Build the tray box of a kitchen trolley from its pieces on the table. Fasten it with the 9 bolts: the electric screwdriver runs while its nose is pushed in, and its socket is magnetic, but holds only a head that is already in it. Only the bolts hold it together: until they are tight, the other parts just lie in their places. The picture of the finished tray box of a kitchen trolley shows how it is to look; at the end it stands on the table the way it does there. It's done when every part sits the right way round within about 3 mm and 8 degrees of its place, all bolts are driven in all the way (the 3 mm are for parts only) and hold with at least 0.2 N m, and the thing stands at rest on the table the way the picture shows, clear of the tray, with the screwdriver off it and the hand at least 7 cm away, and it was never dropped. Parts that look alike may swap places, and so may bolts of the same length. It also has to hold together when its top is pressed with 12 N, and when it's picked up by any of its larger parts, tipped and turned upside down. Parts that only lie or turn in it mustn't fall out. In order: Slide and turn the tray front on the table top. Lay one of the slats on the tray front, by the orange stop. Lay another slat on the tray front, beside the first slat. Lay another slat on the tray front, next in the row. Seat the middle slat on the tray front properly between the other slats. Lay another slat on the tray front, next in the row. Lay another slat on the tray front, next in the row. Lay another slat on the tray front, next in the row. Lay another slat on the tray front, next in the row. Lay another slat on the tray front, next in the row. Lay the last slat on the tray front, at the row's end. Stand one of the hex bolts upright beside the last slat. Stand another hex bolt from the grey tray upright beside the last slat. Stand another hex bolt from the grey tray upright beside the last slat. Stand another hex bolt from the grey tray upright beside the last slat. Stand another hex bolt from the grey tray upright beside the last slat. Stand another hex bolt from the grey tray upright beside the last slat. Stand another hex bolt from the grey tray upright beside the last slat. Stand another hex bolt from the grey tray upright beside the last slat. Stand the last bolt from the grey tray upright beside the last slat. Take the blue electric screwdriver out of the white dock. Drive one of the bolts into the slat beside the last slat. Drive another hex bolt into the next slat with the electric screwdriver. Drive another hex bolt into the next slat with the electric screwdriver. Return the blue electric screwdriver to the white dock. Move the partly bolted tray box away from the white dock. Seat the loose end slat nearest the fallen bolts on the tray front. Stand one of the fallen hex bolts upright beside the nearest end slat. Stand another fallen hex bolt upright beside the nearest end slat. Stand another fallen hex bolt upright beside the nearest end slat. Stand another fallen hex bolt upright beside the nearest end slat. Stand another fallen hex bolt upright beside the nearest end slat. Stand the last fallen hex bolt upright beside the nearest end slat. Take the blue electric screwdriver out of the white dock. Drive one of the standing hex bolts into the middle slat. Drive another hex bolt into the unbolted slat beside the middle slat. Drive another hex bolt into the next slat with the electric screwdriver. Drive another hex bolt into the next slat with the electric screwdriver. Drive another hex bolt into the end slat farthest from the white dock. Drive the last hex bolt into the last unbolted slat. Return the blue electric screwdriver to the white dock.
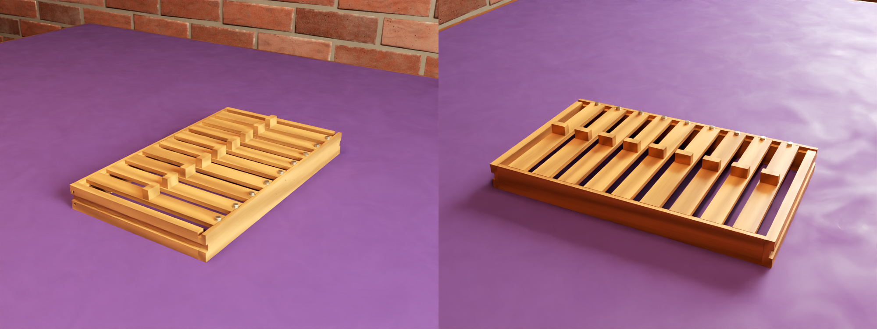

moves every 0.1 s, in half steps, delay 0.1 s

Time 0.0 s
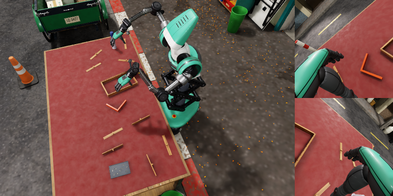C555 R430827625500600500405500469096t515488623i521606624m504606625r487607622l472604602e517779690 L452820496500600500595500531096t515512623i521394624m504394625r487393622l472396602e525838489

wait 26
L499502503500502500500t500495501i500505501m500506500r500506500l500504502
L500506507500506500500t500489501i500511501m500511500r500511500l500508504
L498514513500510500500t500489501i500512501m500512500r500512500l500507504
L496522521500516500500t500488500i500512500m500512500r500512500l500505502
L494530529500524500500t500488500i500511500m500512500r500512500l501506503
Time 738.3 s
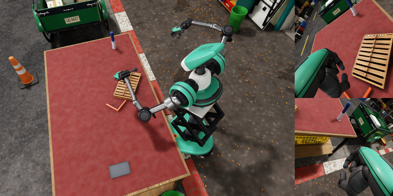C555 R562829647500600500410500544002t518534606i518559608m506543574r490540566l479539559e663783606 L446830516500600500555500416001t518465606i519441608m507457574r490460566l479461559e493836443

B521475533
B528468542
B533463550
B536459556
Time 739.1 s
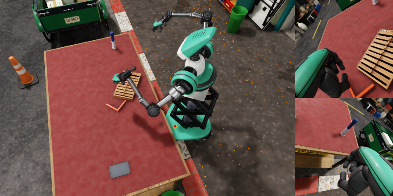C555 R515829670500600500401500517002t518534606i518559608m506543574r490540566l479539559e627783655 L442830511500600500577500436001t518465606i519441608m507457574r490460566l479461559e507836452

B536459556
B532463550
B527469543
B521475534
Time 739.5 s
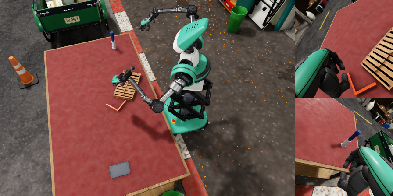C555 R487830676500600500400500501002t518534606i518559608m506543574r490540566l479539559e599783680 L441830507500600500586500449001t518465606i519441608m507457574r490460566l479461559e515836460

B515483523
B508491512
B503494507
B501488512
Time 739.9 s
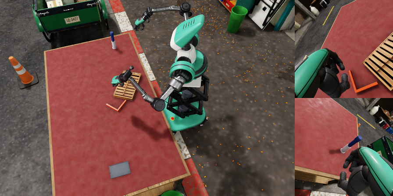C555 R476830677500600500400500494002t518534606i518559608m506543574r490540566l479539559e585782689 L440830506500600500589500454001t518465606i519441608m507457574r490460566l479461559e518836464

B503477523
B506465535
L498498513 B509455546
B511447554
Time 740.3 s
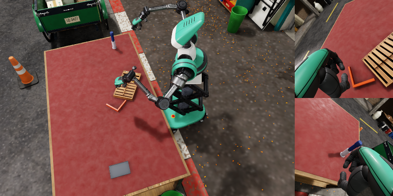C555 R468829678500600500401500486002t518534606i518559608m506543574r490540566l479539559e577783698 L446830504500600500592500462001t518465606i519441608m507457574r490460566l479461559e525836468

B512442561
B513438565
B513436567
B513437565
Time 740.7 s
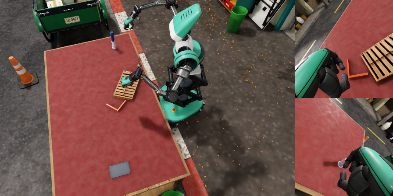C555 R448829679500600500405500468002t518534606i518559608m506543574r490540566l479539559e552783719 L459830505500600500598500479001t518465606i519441608m507457574r490460566l479461559e542836483

B512441562
B511446556
B509453548
B507463539
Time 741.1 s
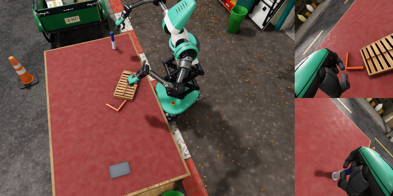C555 R429830678500600500412500452002t518534606i518559608m506543574r490540566l479539559e523783735 L470830508500600500600500497001t518465606i519441608m507457574r490460566l479461559e557836502

B505474528
B502486515
hold
hold
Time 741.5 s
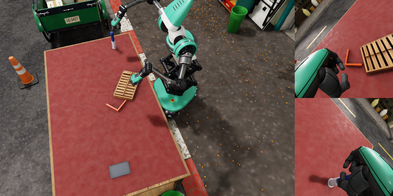C555 R421830676500600500416500446002t518534606i518559608m506543574r490540566l479539559e509783741 L474830510500600500600500504001t518465606i519441608m507457574r490460566l479461559e563836511

hold
hold
hold
hold
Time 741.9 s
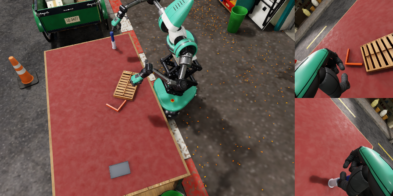C555 R421830676500600500416500446002t518534606i518559608m506543574r490540566l479539559e509783741 L475830509500600500600500504001t518465606i519441608m507457574r490460566l479461559e563836511

hold
hold
hold
hold
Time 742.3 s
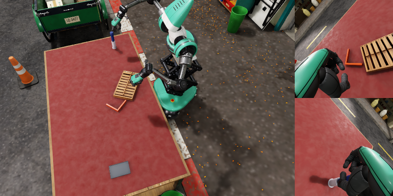C555 R422829675500600500416500446002t518534606i518559608m506543574r490540566l479539559e509783741 L475830509500600500600500504001t518465606i519441608m507457574r490460566l479461559e563836511

hold
Rt507504502i500503500m500501503
Rt530517501i501509500m499503511r499501507l500500503
Rt544532492i503515499m498517523r498509520l498503512
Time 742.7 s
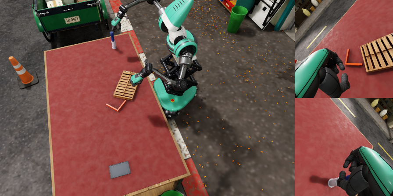C555 R422830676500600500416500446001t522536608i518561608m506544576r490540567l479539559e509783741 L475830509500600500600500504001t518465606i519441608m507457574r490460566l479461559e563836511

Rt539545479i503516497m499531528r498522531l493513523
Rt517545472i503510498m499530523r498534530l491523525
Rt502530479i502506499r499524517l491521517
Rm500513505r499513506l494515507
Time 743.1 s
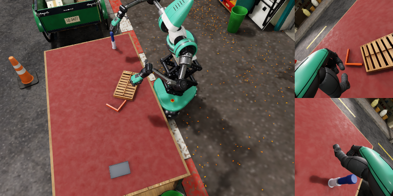C555 R422830676500600500416500446000t569586586i522578605m504574608r488567603l471556586e509783741 L475830509500600500600500504001t518465606i519441608m507457574r490460566l479461559e563836511

Rt497506497r500507502l497508503
Rt498502500l499505501
Rt499501500
R500500504496502500500
